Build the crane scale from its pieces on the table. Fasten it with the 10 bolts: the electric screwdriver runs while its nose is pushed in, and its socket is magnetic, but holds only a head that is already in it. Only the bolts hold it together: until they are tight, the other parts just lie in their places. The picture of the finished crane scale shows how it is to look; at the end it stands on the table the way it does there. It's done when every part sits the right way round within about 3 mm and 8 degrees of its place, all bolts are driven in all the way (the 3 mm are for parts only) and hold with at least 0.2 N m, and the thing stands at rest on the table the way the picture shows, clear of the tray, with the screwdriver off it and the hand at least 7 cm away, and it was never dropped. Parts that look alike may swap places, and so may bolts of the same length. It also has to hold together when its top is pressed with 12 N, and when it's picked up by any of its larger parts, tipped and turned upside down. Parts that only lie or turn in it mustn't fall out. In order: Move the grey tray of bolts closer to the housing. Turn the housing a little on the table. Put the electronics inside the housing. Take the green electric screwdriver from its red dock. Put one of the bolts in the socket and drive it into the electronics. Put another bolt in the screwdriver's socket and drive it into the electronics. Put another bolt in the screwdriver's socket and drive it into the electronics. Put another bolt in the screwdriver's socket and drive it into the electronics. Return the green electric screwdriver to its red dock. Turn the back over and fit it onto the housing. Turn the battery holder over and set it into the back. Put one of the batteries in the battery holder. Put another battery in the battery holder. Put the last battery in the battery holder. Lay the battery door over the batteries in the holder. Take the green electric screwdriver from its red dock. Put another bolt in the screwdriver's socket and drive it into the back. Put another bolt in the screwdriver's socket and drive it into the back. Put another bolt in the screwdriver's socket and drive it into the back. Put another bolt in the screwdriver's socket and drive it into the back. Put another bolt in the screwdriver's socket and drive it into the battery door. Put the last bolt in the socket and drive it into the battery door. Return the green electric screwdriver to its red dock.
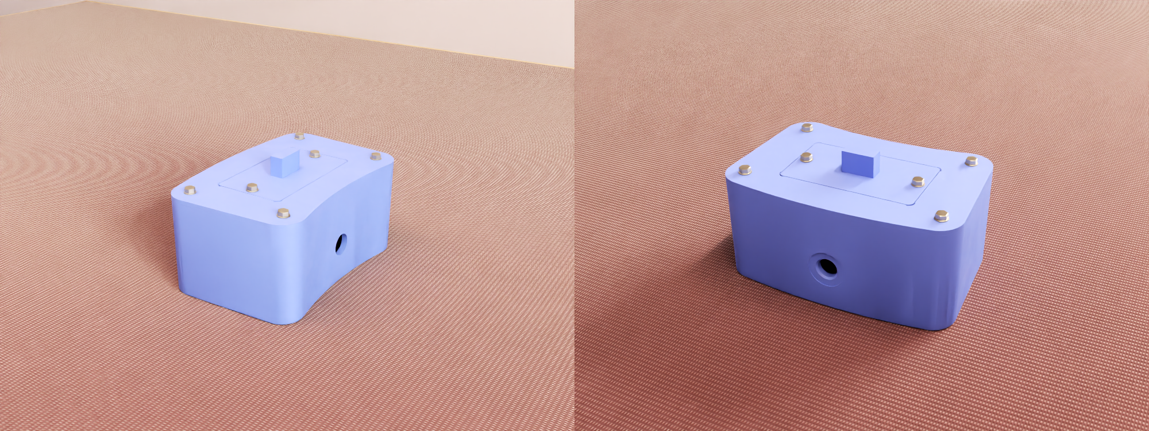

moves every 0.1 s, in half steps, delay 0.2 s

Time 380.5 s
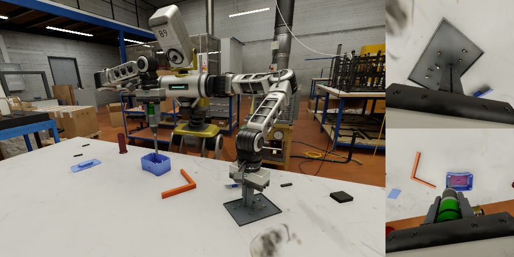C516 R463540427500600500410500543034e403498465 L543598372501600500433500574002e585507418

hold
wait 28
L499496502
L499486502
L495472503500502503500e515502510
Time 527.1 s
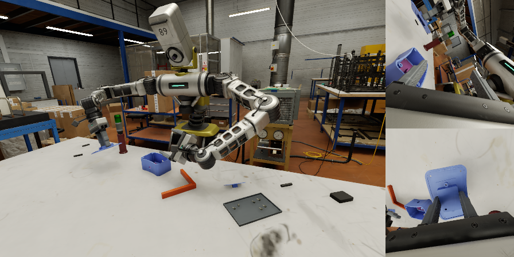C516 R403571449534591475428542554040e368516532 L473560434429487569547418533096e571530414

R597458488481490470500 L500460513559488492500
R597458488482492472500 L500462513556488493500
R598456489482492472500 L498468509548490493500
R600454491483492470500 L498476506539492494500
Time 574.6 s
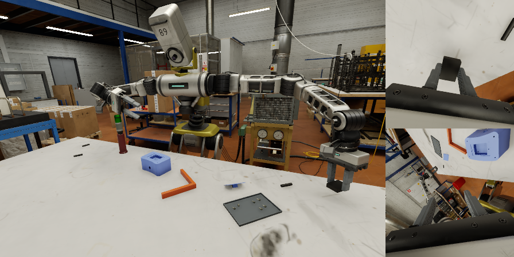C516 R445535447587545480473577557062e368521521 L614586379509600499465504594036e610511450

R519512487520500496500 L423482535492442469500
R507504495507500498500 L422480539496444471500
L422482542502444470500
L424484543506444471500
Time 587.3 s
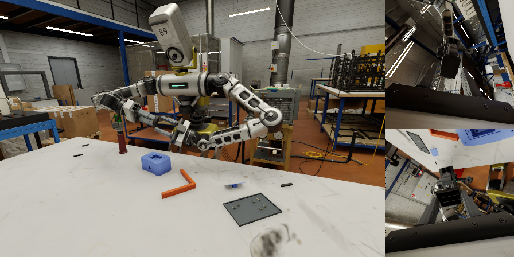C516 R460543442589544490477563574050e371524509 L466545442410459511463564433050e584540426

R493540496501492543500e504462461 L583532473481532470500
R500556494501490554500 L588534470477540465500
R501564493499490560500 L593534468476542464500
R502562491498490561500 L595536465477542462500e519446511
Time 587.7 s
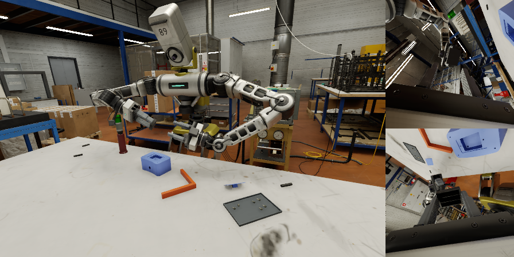C516 R457549442577563494460556573050e372518502 L483552437408477532461563433056e594524428

R502562491499490562500 L598536465474542462500
R501560493499490562500 L599536466470544464500
R501560493499490560500 L599536466468544467500
R501556493499490557500 L601534465464542475500
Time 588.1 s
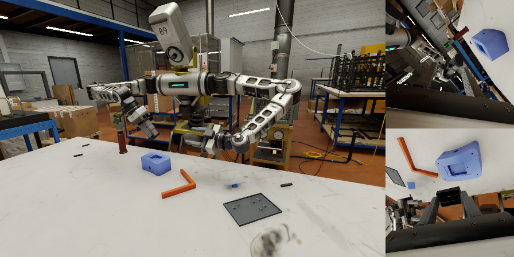C516 R458563440542591499434532568050e381509485 L503559430420509560458562434056e598515431

R501550493500492547500 L602534463460542479500
R500544494498494533500 L603534462459544481500
R500532497500496518500 L602532461457544482500
R502518501 L599530458457544482500
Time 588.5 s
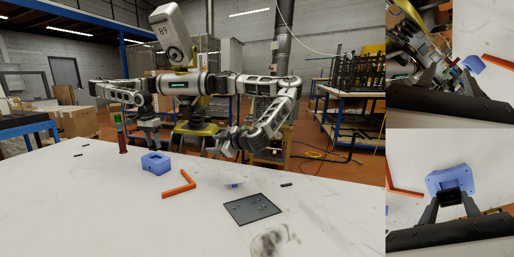C516 R458574439505600500423504564050e393506471 L525567423445540574448553433056e598513431

R502506501 L599528455458544485500
R500502500 L598528452457544489500
R500500500500500500500 L597528451456542496500
L594524451455544504500
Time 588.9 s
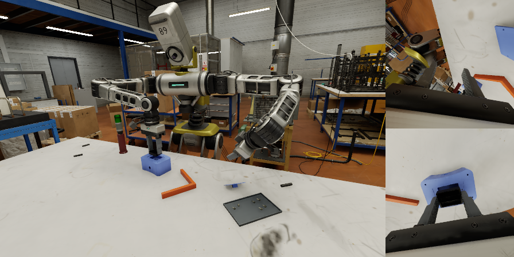C516 R458578439500600500422500563050e395507470 L546573414474567569433539437056e599511432

L594524451454544508500
L592528450455544509500
L591530452457542508500
L588532452457542508500e526498543
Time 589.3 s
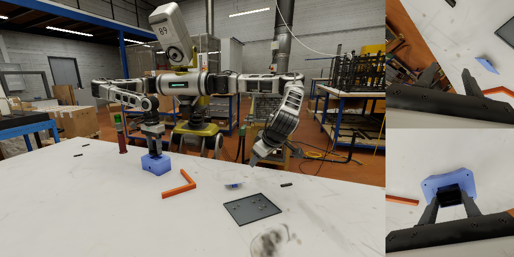C516 R458578439500600500422500563050e395507470 L567579404490586549415518451056e604509439

L575534461462536507500
L555538473472526505500
L530536486485514503500
L511530496493506502500
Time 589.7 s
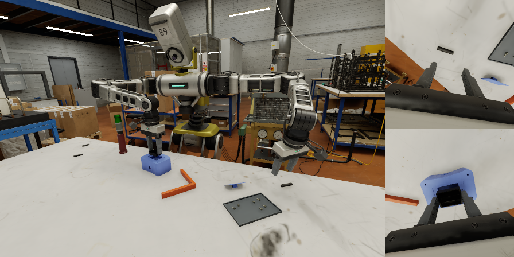C516 R458578439500600500422500563050e395507470 L584586395495597525403502474056e608509446

L503518500
hold
L500502500
hold
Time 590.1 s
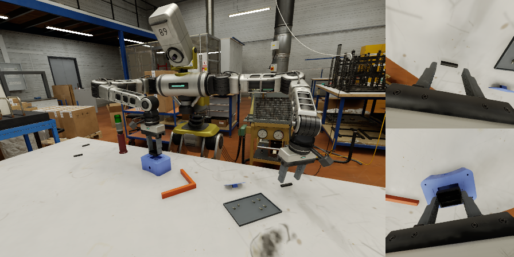C516 R458578439500600500422500563050e395507470 L586591394495598520402500478056e608509446

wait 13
R500502500504500498500
R500504500514498496500
R498506499521498497500
R498506499524498497500
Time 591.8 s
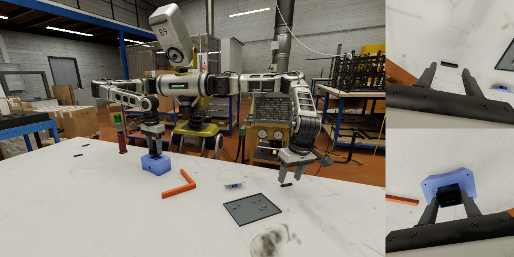C516 R458578439501600502422499562050e395508470 L586591394495598520402500478056e608509446

R500504500524498497500
R500504500522500495500
R501506498515500497500
R500510500
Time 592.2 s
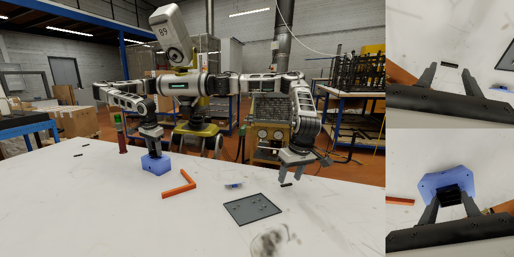C516 R458579439503598520421491560050e398511468 L586591394495598520402500478056e608509446

R500510500
R500506497
R503504497497502495500
R503506500491502489500
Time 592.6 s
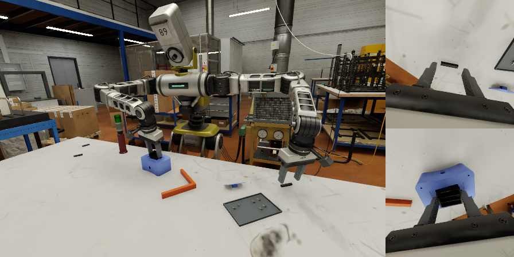C516 R458581439504597524421488560050e399512467 L586591394495598520402500478056e608509446

R500506500486504488500
R500504500488504492500
R500502500488502498500
R500504500486500507500
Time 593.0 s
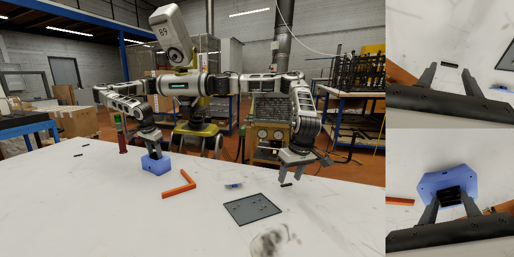C516 R458582438511598517422498562050e394513470 L586591394495598520402500478056e608509446

R500504500481500513500
R500504503479500516500
R499506502483500514500
R499512502492500509500
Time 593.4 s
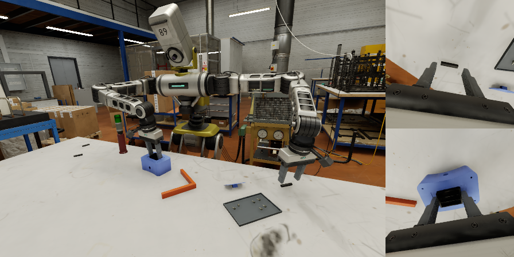C516 R458583438505600506422500562050e394511470 L586591394495598520402500478056e608509446

R500514503
R500500500500500500500
hold
hold
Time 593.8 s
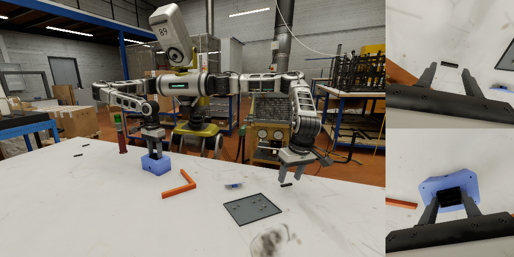C516 R458583438500600499422501562050e395510470 L586591394495598520402500478056e608509446

hold
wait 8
R500498500502500501500
R500496500
R502490501
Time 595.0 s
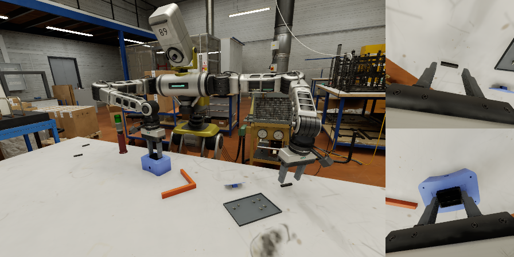C516 R458582438500600499422501562050e395510470 L586591394495598520402500478056e608509446

R500484503
R499480504
R499482504
R500488503
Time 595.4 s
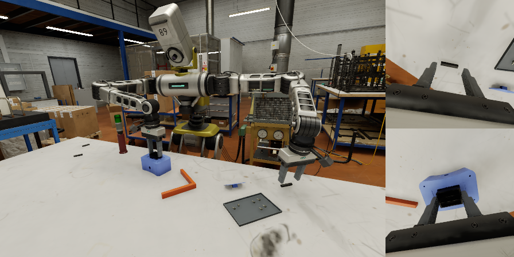C516 R458580439500600500422500562050e395508470 L586591394495598520402500478056e608509446

hold
hold
hold
hold
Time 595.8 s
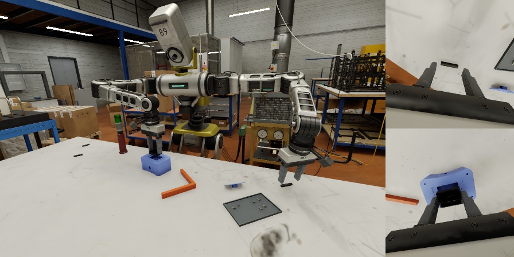C516 R458578439500600500422500562050e395508470 L586591394495598520402500478056e608509446

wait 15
R498502499489500504500
R498506499476500506500
R501506498472498508500
R500504497472498508500
R501504496474498506500
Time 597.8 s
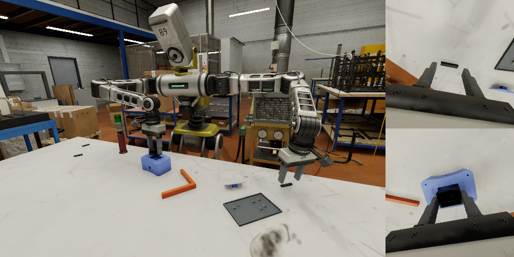C516 R458579439497599489422504562050e394507470 L586591394495598520402500478056e608509446

R501506496475498505500
R501508498483498504500
R500510500
R499508502
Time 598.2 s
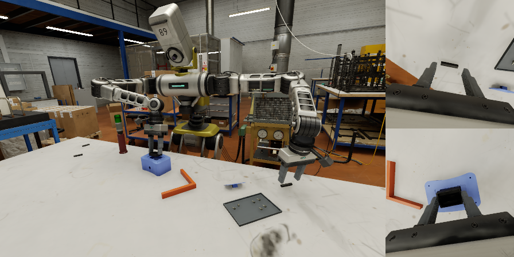C516 R458580438493595471420512559050e395507470 L586591394495598520402500478056e608509446

R499506502502502501500
R499504502508504506500
R500506500514504512500
R500504500514502512500
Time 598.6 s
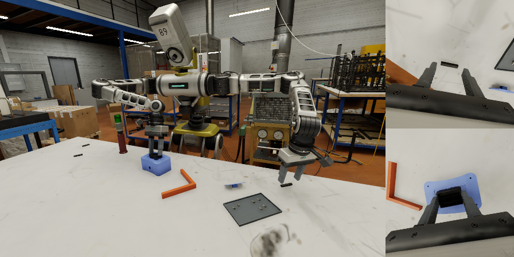C516 R458581438491595471421511560050e396507469 L586591394495598520402500478056e608509446

R502504501512502505500
R500504500511502496500
R501504498515500489500
R501504498519500484500
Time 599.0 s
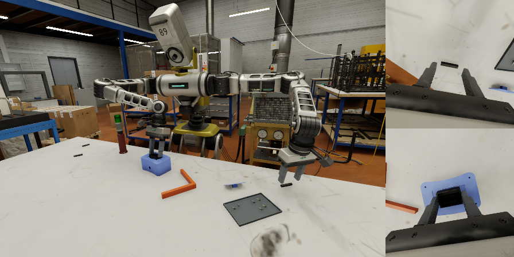C516 R458582439485597480421501562050e399508467 L586591394495598520402500478056e608509446

R498504499521500484500
R498508499515500489500
R498514499507500495500
hold
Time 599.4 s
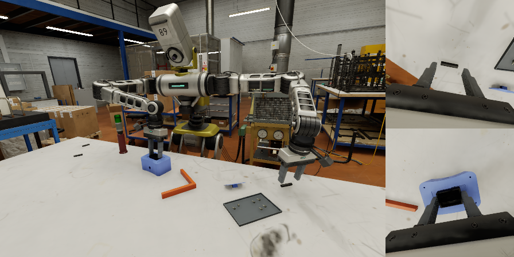C516 R458582438496600493421501562050e396509469 L586591394495598520402500478056e608509446

R500500500502500501500
hold
hold
hold
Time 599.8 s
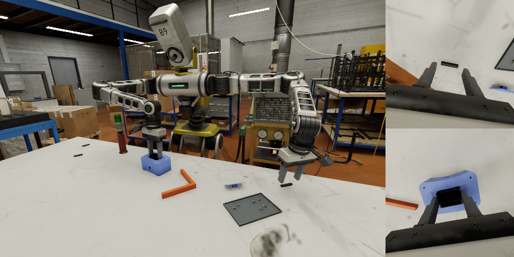C516 R458582438497600494422501562050e396509469 L586591394495598520402500478056e608509446

hold
hold
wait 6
R500498503
R500492503503500500500
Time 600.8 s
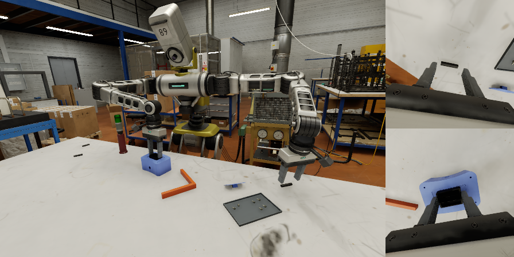C516 R458582438497600494422501562050e396509469 L586591394495598520402500478056e608509446

R502482501505500497500
R502480501507502495500
R502484501507502495500
R500490500505500497500
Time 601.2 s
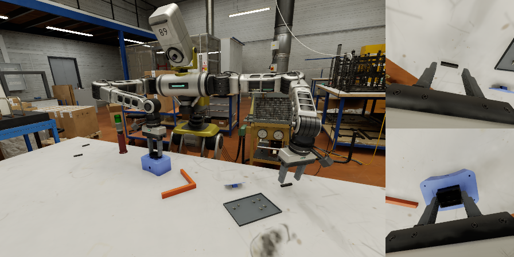C516 R458579439498600497422500562050e395508470 L586591394495598520402500478056e608509446

R500494500
R500498500
hold
hold
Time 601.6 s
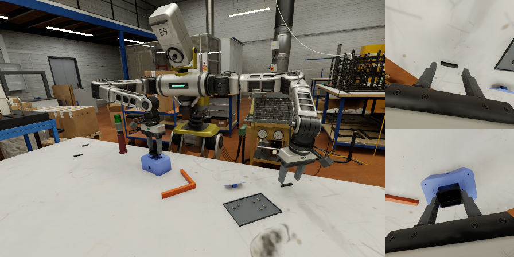C516 R458578439500600500422500562050e395508470 L586591394495598520402500478056e608509446

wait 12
R498502499508500499500
R498504499517498499500
R498506499521496497500
R498506499521498497500
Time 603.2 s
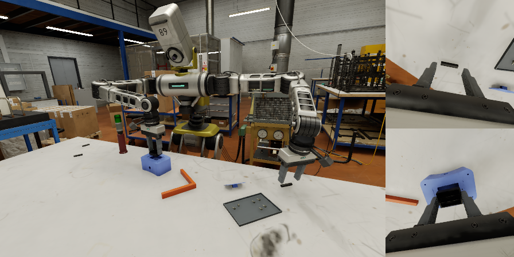C516 R458578439500600506422497562050e396509469 L586591394495598520402500478056e608509446

R497506500520498498500
R498508499516498500500
R498510499
R498510499503500500500
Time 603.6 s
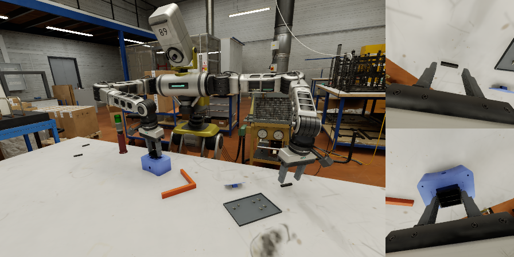C516 R458580438501598520420489559050e398511467 L586591394495598520402500478056e608509446

R501506498
R503504497497500497500
R501504498492502494500
R499504502486504488500
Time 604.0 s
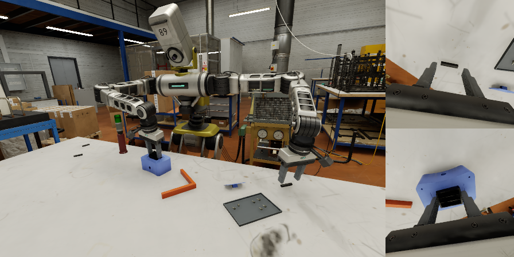C516 R458581438502598520420489559050e399512467 L586591394495598520402500478056e608509446

R497504500486504488500
R499502502490502494500
R500504500489500504500
R500504500485500511500
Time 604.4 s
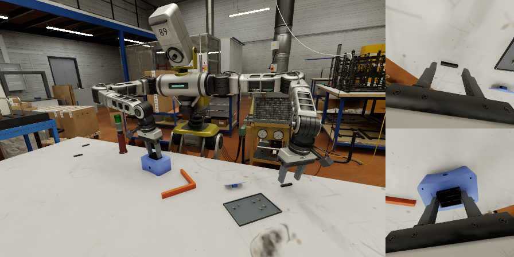C516 R457582438509599512421500562050e394513471 L586591394495598520402500478056e608509446

R500504500481500516500
R500504500479500516500
R500506500485500511500
R500508500
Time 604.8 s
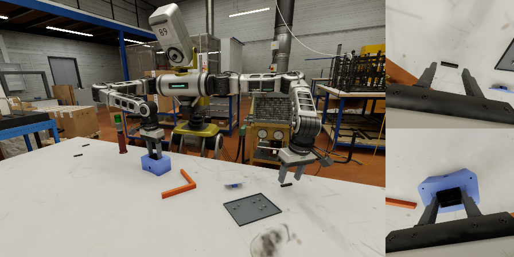C516 R458583438499600498421500561050e395511470 L586591394495598520402500478056e608509446

R499506502499500502500
hold
hold
hold
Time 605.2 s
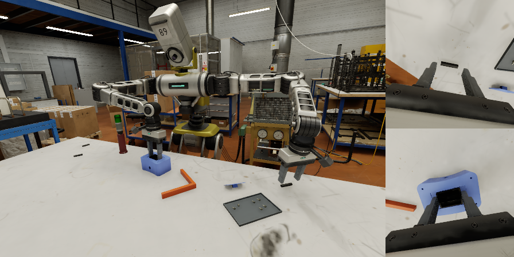C516 R458584438497600495421501561050e395511469 L586591394495598520402500478056e608509446

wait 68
L499504504
L498508506
L498512509
L499516510501498498500
L499516507
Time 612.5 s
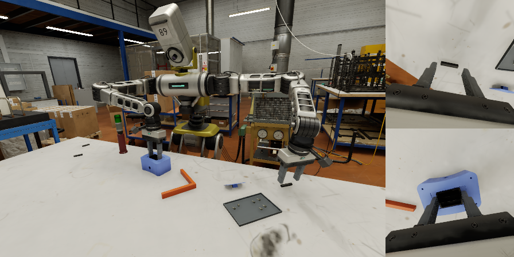C516 R457584438497600496421500561050e395511469 L586592394495598520402499478056e608509446

L497514503
L499512502
L500508503
hold
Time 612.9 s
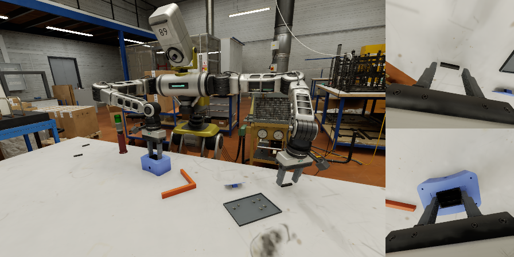C516 R457584438497600496421500561050e395511469 L586596396495598521403500477056e608509445

hold
L500500500500500500460
L500500500500500500460
L500500500500500500460
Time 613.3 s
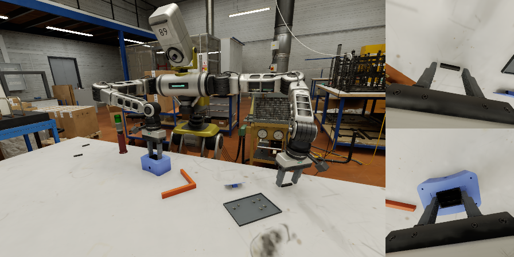C516 R457584438497600496421500561050e395511469 L586596396495598521403500477056e608509445

L500500500500500500490
L500500500500500500490
L500500500500500500490
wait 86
R500500500500500500515 L500496500
R500500500500500500503 L498488499
L497474500
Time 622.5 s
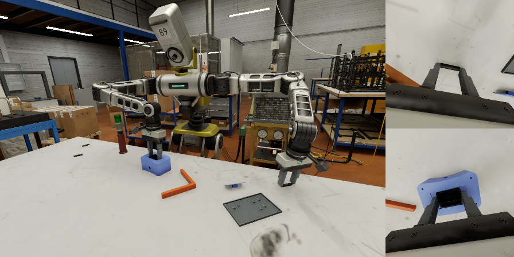C516 R457584438497600496421500562050e395511469 L586596396495598521403500477042e608509445

L492462504500502500500
R500498500 L475458511497506500500
R502490501 L449464517497510500500
R499478502 L428474523497514500500
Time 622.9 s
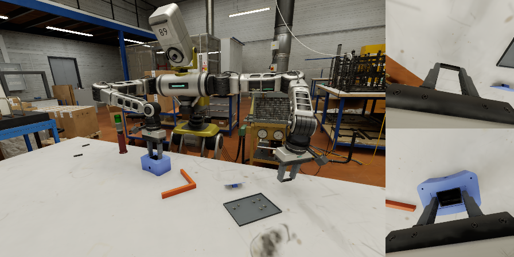C516 R457584438497600496421500562053e395511469 L583589397496598520402500479042e610508448

R495464503500502500500 L415482525496518502500
R479458509500510503503 L407486529496520502500
R459468515499520504500 L402490532497520503500
R435484521498530506500 L399490532497520503500
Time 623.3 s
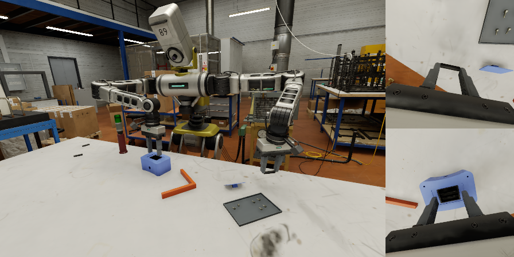C516 R456577439496600496423500564056e393507471 L566584402498598517400499492042e609508447

R416500528496540507500 L400490531496518502500
R403506533496546507500e446490564 L402492529494518500500
R401510534496548507500 L400494531496520502500
R399510532498548509500 L398492531496520502500
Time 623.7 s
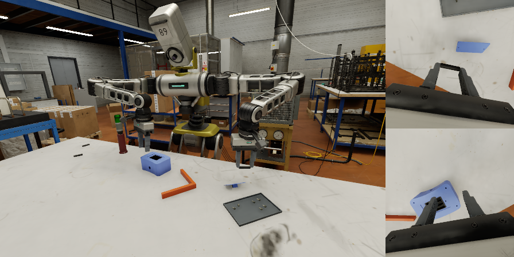C516 R439576445490599495443499582056e383505482 L545583409499599514400499506042e604510439

R396512532498548509500 L398492531496520502500e443514431
R396510532497548510500e461500577 L399492529496520502500
R398510534497548510500 L402490529496520502500e428512433
R401510536497548510500 L402490532496520502500
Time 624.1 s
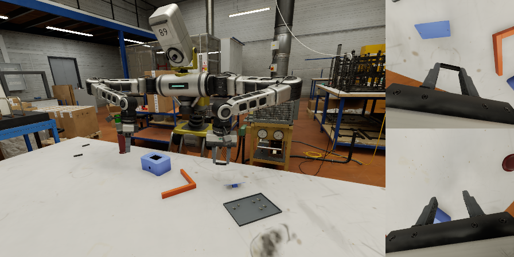C516 R417578452483598497476498597056e373505499 L523581415500599511402498521042e592513424

R401512536498548509500 L401492534496520502500
R402508535501548508500e484498565 L399490532496518502500
R401508536504546508500 L399492529496518502500
R399506535505546510500 L403492528496520502500
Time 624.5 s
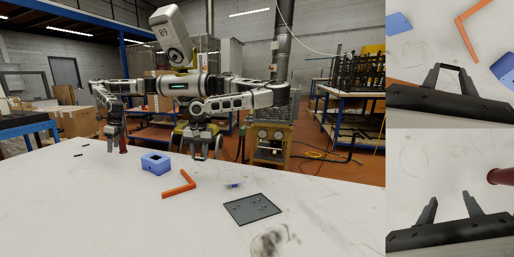C516 R396580460477597503512499599056e368506514 L502579423501600508406498535042e573517411

R398508537505548510500 L404492529496520502500
R399510538505548510500 L405490532495520503500
R401510539505548510500 L401488534495520503500
R404510539506548508500 L401488534496520502500
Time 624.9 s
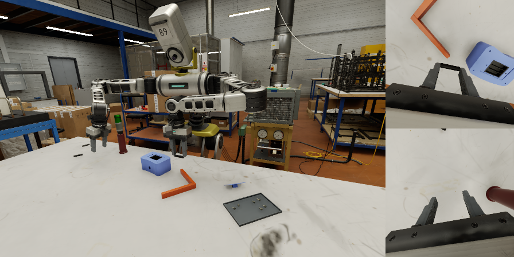C516 R374582468474595516546498589056e367507525 L481577429501600504412499548042e549518405

R404510536505548507500e500498513 L403492531496518502500
R403510533504546508500 L415500525496516502500
R405510532505544510500 L440510518496512502500
R416516531505538510500 L465514510499506502500
